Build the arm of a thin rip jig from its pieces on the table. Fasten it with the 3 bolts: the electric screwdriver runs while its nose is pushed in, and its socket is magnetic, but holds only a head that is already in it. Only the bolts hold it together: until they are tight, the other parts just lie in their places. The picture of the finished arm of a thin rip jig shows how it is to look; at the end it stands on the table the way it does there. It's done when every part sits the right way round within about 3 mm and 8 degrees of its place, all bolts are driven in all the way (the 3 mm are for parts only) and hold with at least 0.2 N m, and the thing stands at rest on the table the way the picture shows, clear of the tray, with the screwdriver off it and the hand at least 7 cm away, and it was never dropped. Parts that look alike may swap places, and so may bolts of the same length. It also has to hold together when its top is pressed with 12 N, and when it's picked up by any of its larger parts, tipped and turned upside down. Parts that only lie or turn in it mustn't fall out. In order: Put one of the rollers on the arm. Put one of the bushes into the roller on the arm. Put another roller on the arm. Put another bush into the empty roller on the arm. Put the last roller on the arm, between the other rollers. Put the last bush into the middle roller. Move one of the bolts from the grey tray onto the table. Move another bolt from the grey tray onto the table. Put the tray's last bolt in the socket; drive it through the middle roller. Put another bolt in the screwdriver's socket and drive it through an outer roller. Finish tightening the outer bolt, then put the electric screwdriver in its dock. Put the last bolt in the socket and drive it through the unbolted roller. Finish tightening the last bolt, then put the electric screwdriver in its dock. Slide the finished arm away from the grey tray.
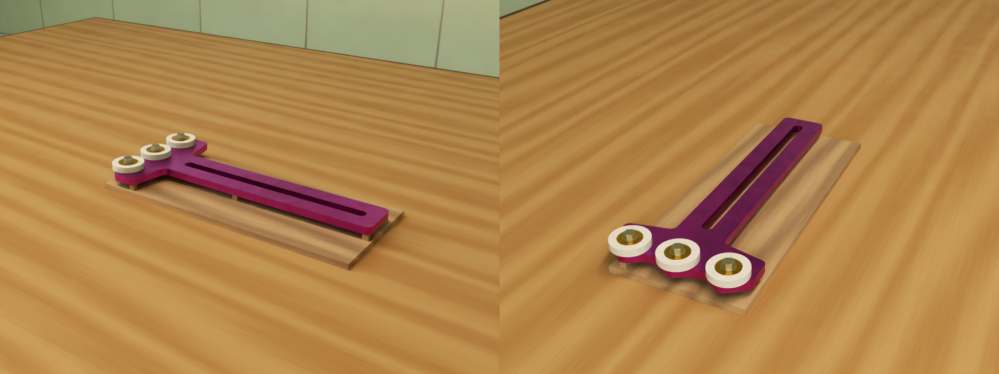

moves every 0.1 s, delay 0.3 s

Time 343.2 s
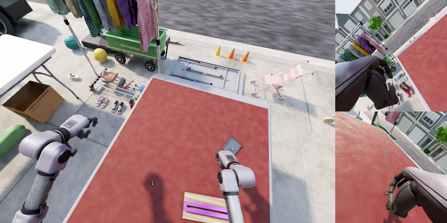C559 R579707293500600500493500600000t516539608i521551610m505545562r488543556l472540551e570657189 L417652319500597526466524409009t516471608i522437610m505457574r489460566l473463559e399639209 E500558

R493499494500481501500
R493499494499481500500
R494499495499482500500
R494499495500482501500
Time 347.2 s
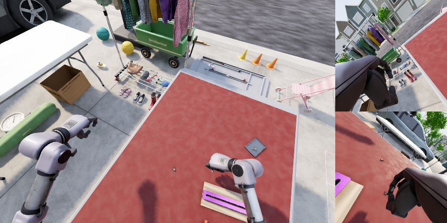C557 R556701285499600500411500545000t516539608i521551610m505545562r488543556l472540551e578651198 L404649317500597526468524409009t516471608i522437610m505457574r489460566l473463559e390636212 E500558

B468529537
B475523528
B484514518
hold
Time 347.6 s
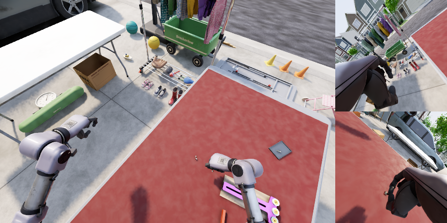C558 R558703284499600500411500546000t516539608i521551610m505545562r488543556l472540551e578653196 L406651318500597526466524409009t516471608i522437610m505457574r489460566l473463559e391638211 E500558

R503499503
hold
Rt502507497
hold
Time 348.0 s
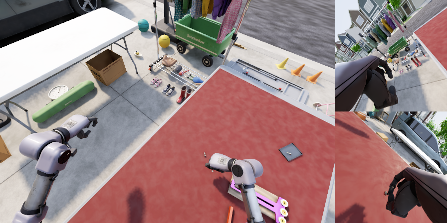C559 R562705284499600500412500547000t516539608i521551610m505545562r488543556l472540551e580654196 L411652318500597526466524409009t516471608i522437610m505457574r489460566l473463559e393639208 E500558

hold
hold
hold
hold
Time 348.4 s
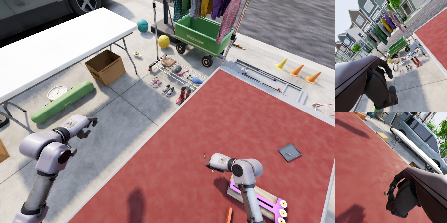C558 R560703288499600500412500548000t516539608i521551610m505545562r488543556l472540551e577653199 L409651324500597526465524410009t516471608i522437610m505457574r489460566l473463559e390638214 E500558

hold
hold
hold
hold
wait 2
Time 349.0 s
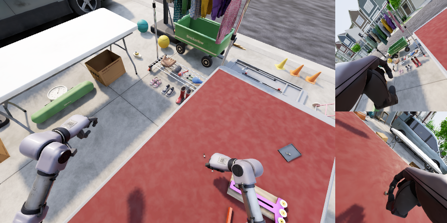C558 R560703288499600500412500548000t516539608i521551610m505545562r488543556l472540551e577653199 L409651324500597526465524410009t516471608i522437610m505457574r489460566l473463559e389638214 E500558

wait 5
R500502500
R500506500
R500512499
R500518499
R500521499
R499520500
R499517500
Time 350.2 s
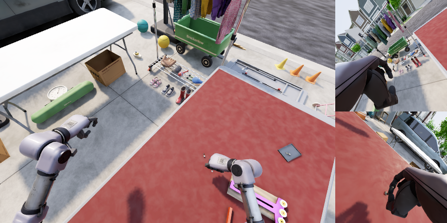C558 R560706288499600500412500548000t516539608i521551610m505545562r488543556l472540551e576654199 L409651324500597526465524410009t516471608i522437610m505457574r489460566l473463559e389638214 E500558

R500512500
R501509500
R500508500
R500506500
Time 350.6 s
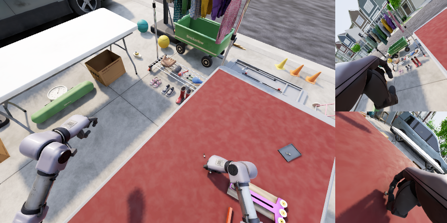C558 R562716284499600500412499547000t516539608i521551610m505545562r488543556l472540551e576655197 L411652318500597526466524409009t516471608i522437610m505457574r489460566l473463559e392639208 E500558

R500504499t502505498i500491493
R500503499t502504499i500492493m500500501r500500501
Rl500500501
Rt501502500i500495497m500499503r500499502l500499502
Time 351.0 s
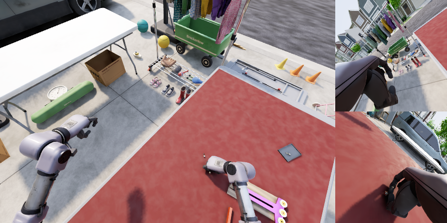C558 R560718288499600500412499548000t516539608i521551609m505545562r488543556l472540551e572654201 L409651324500597526465524410009t516471608i522437610m505457574r489460566l473463559e389638214 E500558

Rm500499503r500499503l500499503
Rt501503500m500499503r500499503
Rt502504499i500494496
hold
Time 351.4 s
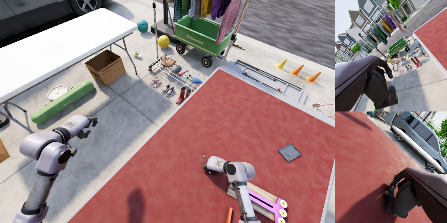C558 R562720284499600500412500547000t515538608i521551609m505545564r488543557l472540552e576656198 L411652318500597526466524409009t516471608i522437610m505457574r489460566l473463559e393639208 E500558

Rt502505498i500493495r500500499l500500499
Rt501504499i500495497m500500499
Rt500501500i500498499m500500499r500500499l500500499
Rt500499500i500501500m500500501r500500501l500500501
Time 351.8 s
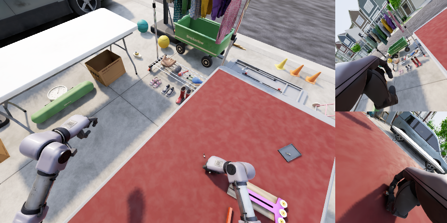C558 R562720284499600500412500547000t516538608i521551609m505544567r488542560l473539554e576656197 L411652318500597526466524409009t516471608i522437610m505457574r489460566l473463559e392639208 E500558

Rm500500501
Rt500498500i500501500
Ri500502500
Rt500496500i500504500
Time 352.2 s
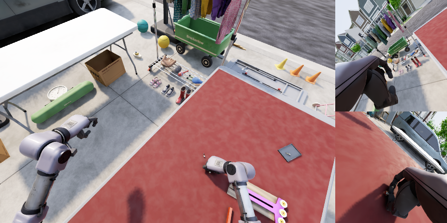C558 R562720284499600500412500547000t515538608i521552609m505544566r488542559l472539553e576656197 L411652318500597526466524409009t516471608i522437610m505457574r489460566l473463559e392639208 E500558

Rt501492500i501510500m500500502r500499502l500499502
Rt501492501i501510501m500500505r500499504l500499503
Rt500493501i501509501m500500505r500499505l500499504
Rt500498501m500500504
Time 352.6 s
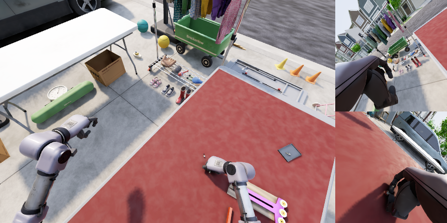C558 R562720284499600500412500547000t515536608i521554609m505544567r488542560l473539554e576656197 L411652318500597526466524409009t516471608i522437610m505457574r489460566l473463559e392639208 E500558

Rt500501500i500501500m500500503r500499502l500499502
Rt500508498i499493497m500500501r500499500
Rt501514495i499486494m500500497r500500497l500500498
Rt502518492i499483491
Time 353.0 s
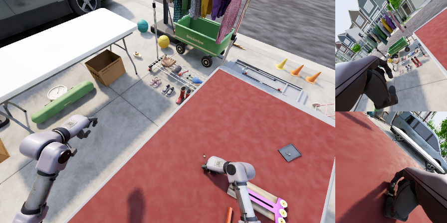C558 R560719287499600500412500548011t516528608i522564609m505544572r489541565l473538558e572654201 L409651324500597526465524410009t516471608i522437610m505457574r489460566l473463559e389638214 E500558

Rt501511495i499490495m500500497r500500497
Rt501505499i500497501m500500497r500500497l500500498
Rt500499502i500501503m500500497l500500498
Rt499493504i500507505m500500497r500500497l500500498
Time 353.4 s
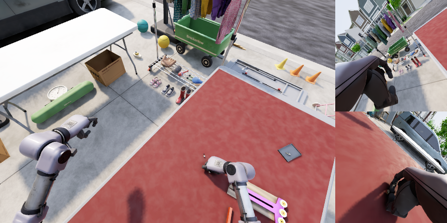C558 R562720284499600500412500547000t516539605i522553604m505544571r489540563l473538557e576656197 L411652318500597526466524409009t516471608i522437610m505457574r489460566l473463559e392639208 E500558

Rt499495504i500505505m500500497r500501498l500500498
Rt499495503i500507505m500500506r500499506l500500505
Rt500495501i500506502m500499507r500499506l500500505
Rt500495501m500500506r500500506
